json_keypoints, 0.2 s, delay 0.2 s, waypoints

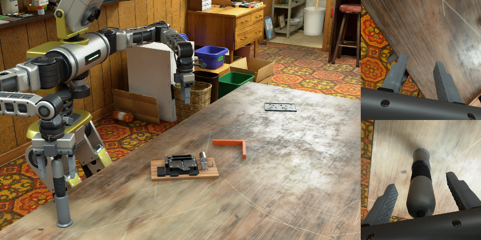R 235 -485 172, 0 0 -100, 97 26 0, 75. L 380 263 154, 0 0 -100, 58 -82 0, 41. Base. Camera 986 -1554 853, -30 87 -38, 95 32 -2
{"right": {"points": [235.6, -485.5, 291.8, 189.5, -497.7, 171.9, 280.8, -473.0, 171.6]}, "left": {"points": [379.5, 262.9, 273.8, 397.3, 238.2, 153.8, 362.1, 287.7, 153.7]}, "base": [0.0, 0.0, 0.000]}

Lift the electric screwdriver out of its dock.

{"right": {"points": [235.8, -486.4, 285.0, 189.5, -497.8, 165.1, 280.7, -472.6, 164.9]}, "left": {"points": [379.6, 262.5, 274.1, 397.4, 237.8, 154.1, 362.2, 287.3, 154.1]}, "base": [-0.7, 0.1, 0.000]}
